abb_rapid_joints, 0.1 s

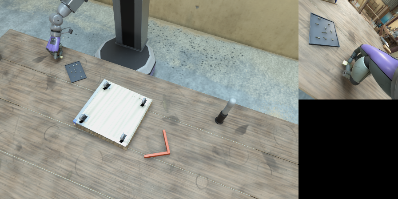R joints 20 67 80 27 -36 -43, 645 -146 11, 0 1 -100, 99 11 0, 0, tips 18 37 104, 19 58 104, 7 32 73, -8 29 66, -17 31 58. Torso joints 690. Base. Camera 1391 686 1107, -51 -14 -85, -35 93 5
MoveAbsJ [19.8,67.1,80.1,26.9,-36.2,-43.3], vmax, fine, tool0;
g_MoveTo 0.0;
Set_thumb [17.5,36.5,104.2];
Set_index [19.0,57.6,103.7];
Set_middle [6.8,32.2,73.2];
Set_ring [-7.8,29.4,66.1];
Set_little [-16.7,30.9,58.3];
Set_torso [690.0];
Set_base [0.0,0.0,0.0];

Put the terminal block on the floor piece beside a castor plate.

MoveAbsJ [19.8,67.3,79.5,26.8,-36.4,-43.1], vmax, fine, tool0;
Set_thumb [17.5,37.9,102.0];
Set_index [19.4,53.0,101.3];
Set_middle [6.8,32.2,73.0];
Set_ring [-8.1,29.8,64.6];
Set_little [-16.5,31.0,59.7];
Set_base [-0.1,-0.1,0.0];
